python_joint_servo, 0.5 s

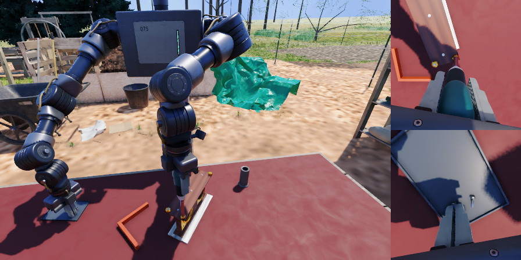R joints 50 24 -69 39 -61 -23 22, 551 -331 17, 0 0 -100, -94 33 0, 2. L joints 92 4 -120 57 -65 17 93, 635 129 263, 1 0 -100, 80 59 1, 34. Torso joints 910. Base. Camera 1036 199 665, -88 -5 -48, -5 100 -2
right.servo_j([0.868, 0.411, -1.209, 0.678, -1.067, -0.407, 0.378])
right.gripper.move(0.002)
left.servo_j([1.599, 0.072, -2.094, 1.002, -1.128, 0.288, 1.626])
left.gripper.move(0.034)
torso.move(0.910)
base.move(0.000, 0.000, 0.000)

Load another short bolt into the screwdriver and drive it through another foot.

right.servo_j([0.860, 0.493, -1.182, 0.905, -1.127, -0.457, 0.445])
right.gripper.move(0.000)
left.servo_j([1.613, 0.080, -2.077, 1.016, -1.148, 0.295, 1.645])
left.gripper.move(0.025)
